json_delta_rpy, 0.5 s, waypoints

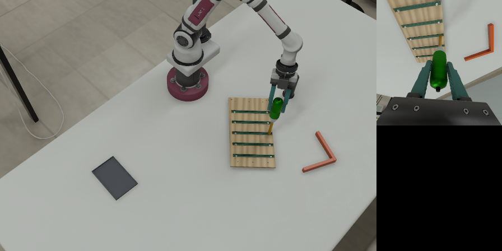R 390 42 184, 18 -29 -94, 86 52 1, 35. Camera 769 -769 1345, -39 39 -83, 71 71 0

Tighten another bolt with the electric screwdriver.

{"arm": {"position": {"x": 9.6, "y": 11.4, "z": 0.8}, "rotation": {"roll": -3.2, "pitch": 3.2, "yaw": -0.2}, "grip": 0.00}}
